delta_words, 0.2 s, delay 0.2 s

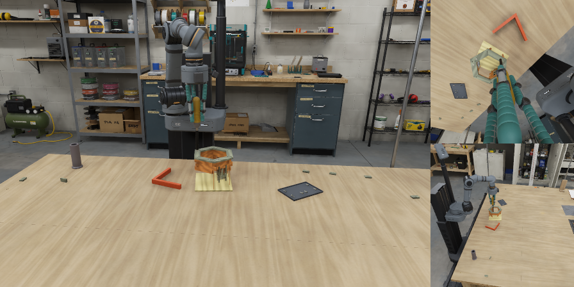R -71 323 1223, 3 100 0, -97 3 25, 30. Base. Camera 595, 0 33 94, 100 0 0

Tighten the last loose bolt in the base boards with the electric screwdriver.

R down 1 close 10 B500500500
